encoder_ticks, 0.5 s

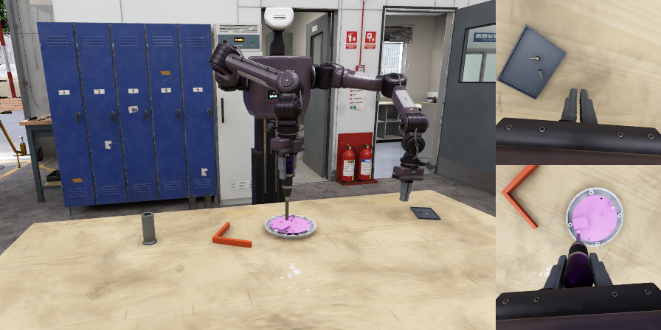R joints 104 14 -123 67 -67 23 114, 596 -116 979, 1 0 -100, -50 86 0, 34. L joints 78 57 -107 75 -57 5 -61, 512 378 828, 5 -11 -99, 16 -98 12, 4. Torso joints 788. Base. Camera 1615 -442 1273, -95 18 -24, 19 98 -2
3230,2203,654,2809,1282,2312,3346,34,2937,2695,828,2905,1401,2107,1359,4,788,0,0,2048

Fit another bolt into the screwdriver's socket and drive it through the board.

3231,2205,655,2812,1281,2311,3347,0,2910,2655,817,2767,1369,2103,1396,8,788,0,0,2048
